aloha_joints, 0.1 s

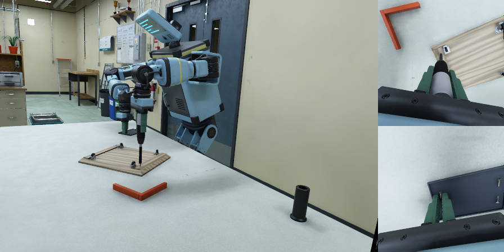R joints 98 25 -111 111 -113 70 153, 366 -82 15, 0 0 -100, -87 -50 -1, 7. L joints 114 63 -101 68 94 -83 5, 534 537 181, -1 0 -100, 0 -100 0, 31. Torso joints 447. Base. Camera 966 1506 419, -55 -81 -20, -83 55 6
[1.996, 1.096, -1.758, 1.194, 1.644, -1.443, 0.087, 0.28, 1.708, 0.441, -1.943, 1.945, -1.972, 1.225, 2.665, 0.07, 0.447, 0.000, 0.000, 0.000]

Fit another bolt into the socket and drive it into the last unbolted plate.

[1.994, 1.095, -1.760, 1.194, 1.640, -1.438, 0.089, 0.00, 1.703, 0.440, -1.946, 1.939, -1.976, 1.220, 2.663, 0.08, 0.447, 0.000, 0.000, 0.000]
